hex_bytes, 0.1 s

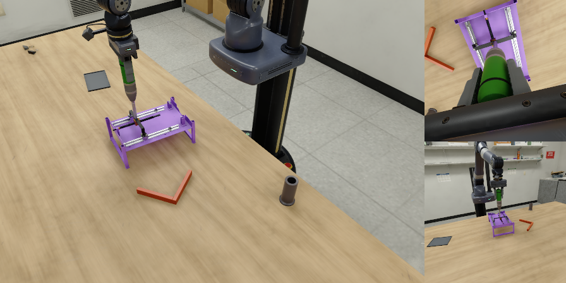R -252 552 909, 0 100 0, -50 0 86, 37. Base. Camera 842, 1 67 74, 100 -1 0

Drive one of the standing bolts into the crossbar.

7F77F9800800800800FFD800800800
